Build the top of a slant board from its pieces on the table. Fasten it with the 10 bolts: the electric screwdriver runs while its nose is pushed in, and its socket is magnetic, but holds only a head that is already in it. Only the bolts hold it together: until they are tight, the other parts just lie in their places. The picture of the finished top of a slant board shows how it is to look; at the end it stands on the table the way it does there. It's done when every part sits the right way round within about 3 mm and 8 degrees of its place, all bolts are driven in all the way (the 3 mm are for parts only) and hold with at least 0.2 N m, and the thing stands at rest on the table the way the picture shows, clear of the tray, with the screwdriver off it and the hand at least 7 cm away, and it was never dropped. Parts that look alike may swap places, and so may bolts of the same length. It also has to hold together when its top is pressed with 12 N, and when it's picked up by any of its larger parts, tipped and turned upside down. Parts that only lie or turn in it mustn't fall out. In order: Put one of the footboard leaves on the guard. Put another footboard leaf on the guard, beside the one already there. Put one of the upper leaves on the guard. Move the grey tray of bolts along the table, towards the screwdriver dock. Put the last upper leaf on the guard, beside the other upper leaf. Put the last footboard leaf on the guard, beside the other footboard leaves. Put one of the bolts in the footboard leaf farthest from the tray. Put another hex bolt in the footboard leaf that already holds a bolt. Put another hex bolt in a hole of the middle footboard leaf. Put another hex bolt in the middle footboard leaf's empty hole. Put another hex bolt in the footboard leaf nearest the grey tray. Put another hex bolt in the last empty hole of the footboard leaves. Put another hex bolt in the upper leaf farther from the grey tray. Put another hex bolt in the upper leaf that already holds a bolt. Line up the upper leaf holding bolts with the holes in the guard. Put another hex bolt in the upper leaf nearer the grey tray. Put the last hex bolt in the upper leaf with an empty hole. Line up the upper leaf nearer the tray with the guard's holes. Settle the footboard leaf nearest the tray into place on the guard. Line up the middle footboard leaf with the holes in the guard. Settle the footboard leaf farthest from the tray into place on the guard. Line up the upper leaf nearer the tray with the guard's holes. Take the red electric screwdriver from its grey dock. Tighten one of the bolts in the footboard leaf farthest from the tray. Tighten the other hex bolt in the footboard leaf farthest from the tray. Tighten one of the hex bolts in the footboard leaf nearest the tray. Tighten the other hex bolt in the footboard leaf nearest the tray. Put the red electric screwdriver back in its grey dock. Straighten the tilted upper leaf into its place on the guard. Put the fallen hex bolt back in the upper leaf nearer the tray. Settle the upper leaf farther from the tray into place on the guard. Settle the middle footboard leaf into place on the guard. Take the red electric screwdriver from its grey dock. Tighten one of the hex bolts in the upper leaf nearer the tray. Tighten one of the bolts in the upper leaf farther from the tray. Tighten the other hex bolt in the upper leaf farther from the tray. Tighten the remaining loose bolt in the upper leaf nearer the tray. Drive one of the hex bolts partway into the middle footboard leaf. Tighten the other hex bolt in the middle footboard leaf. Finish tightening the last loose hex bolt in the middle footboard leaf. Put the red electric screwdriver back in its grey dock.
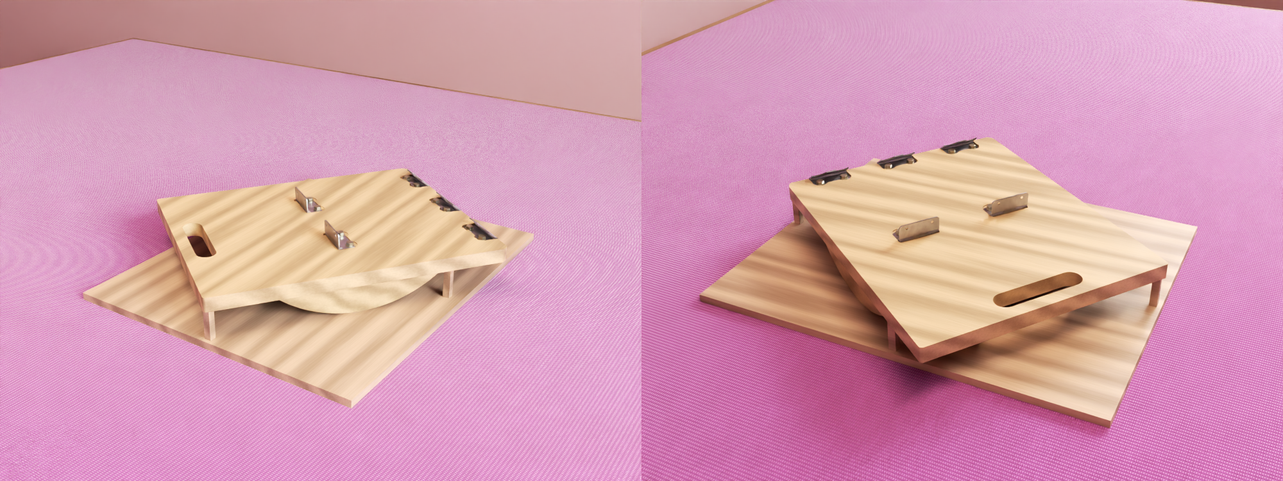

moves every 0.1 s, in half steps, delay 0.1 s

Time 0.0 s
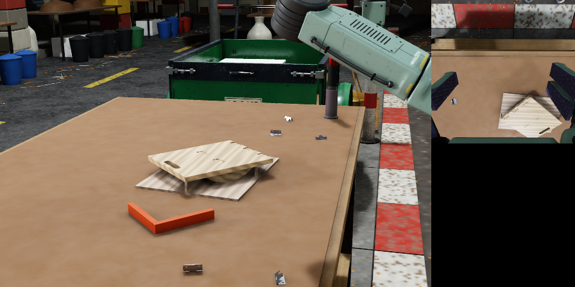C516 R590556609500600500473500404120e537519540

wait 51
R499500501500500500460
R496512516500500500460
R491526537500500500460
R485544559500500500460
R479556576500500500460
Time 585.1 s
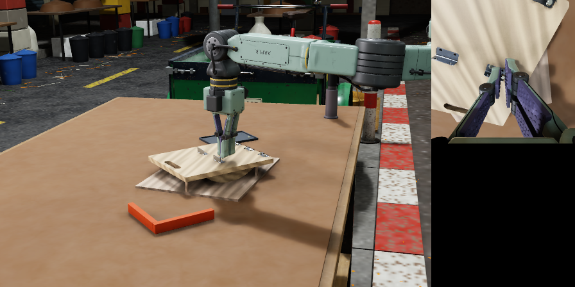C516 R501602590500600500578500438006e575544539

R500510500
R500510500
R500508500
hold
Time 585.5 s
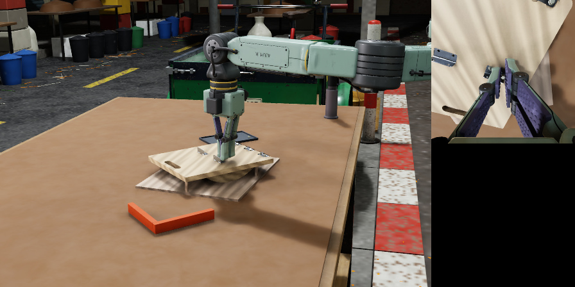C516 R501604590500600500578500438006e575545539

R499502501
R499502501
R500502500
R501502499
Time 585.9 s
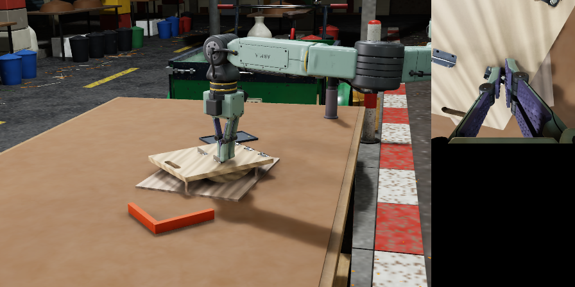C516 R500604591500600500578500438006e575546540

R503502500
R501502501
hold
R500502500
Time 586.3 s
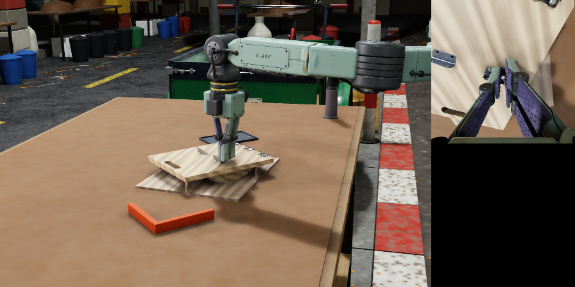C516 R501604591499600500578500438006e575546539

hold
R500504503
hold
R501504501
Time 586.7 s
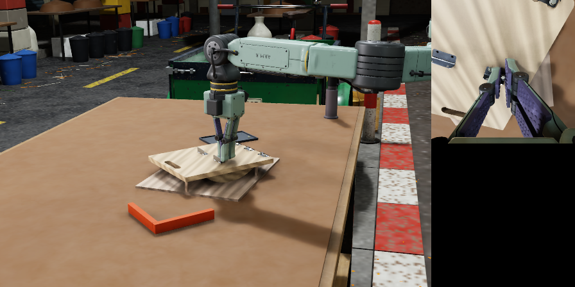C516 R501604591499600499578500438006e575546539

R500504500
hold
hold
R499500501
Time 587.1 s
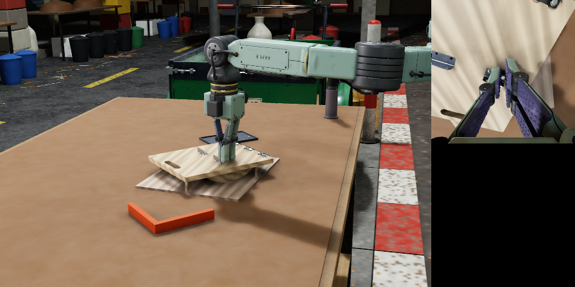C516 R501605591500600500578500438006e575546539

hold
hold
hold
hold
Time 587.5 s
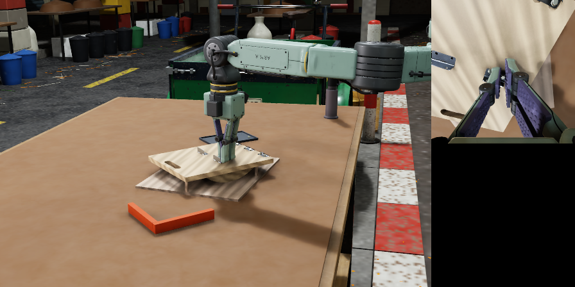C516 R501605591500600500578500438006e575546539

hold
hold
hold
hold
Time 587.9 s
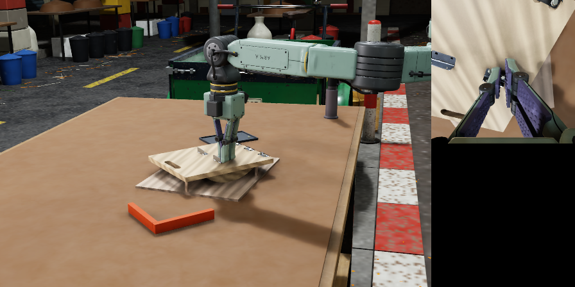C516 R501605591500600499578500438006e575546539

hold
hold
hold
R500502500
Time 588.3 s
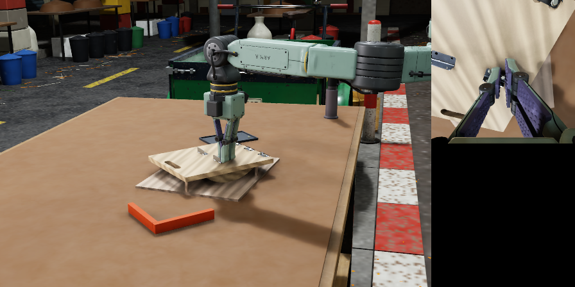C516 R501605591500600499578500438006e575546539

R500504500
hold
R500504500
hold
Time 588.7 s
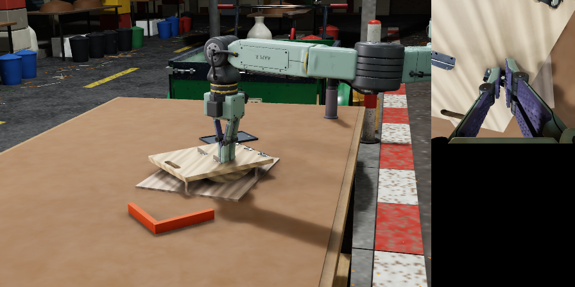C516 R501605591500600500578500438006e575546539

hold
hold
hold
hold
